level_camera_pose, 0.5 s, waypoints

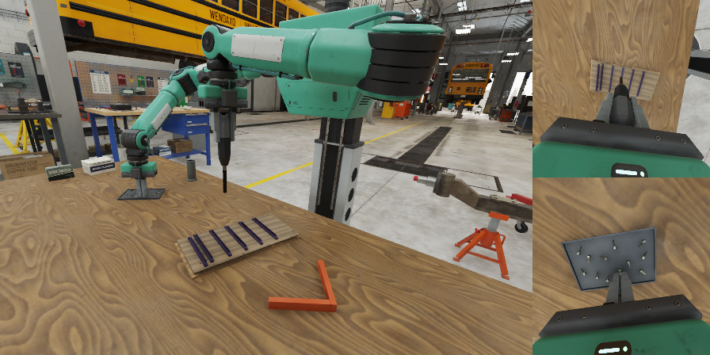R -459 378 843, 0 100 0, 99 0 17, 2. L -104 106 608, 0 100 0, 83 0 56, 30. Base. Camera 1155, 1 33 94, 100 -4 0
R385595461500600500599500517002 L474527402500600500583500556030 B500500500

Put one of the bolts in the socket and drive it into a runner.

R383583463497600498581503558000 L474526402500600500583500556020
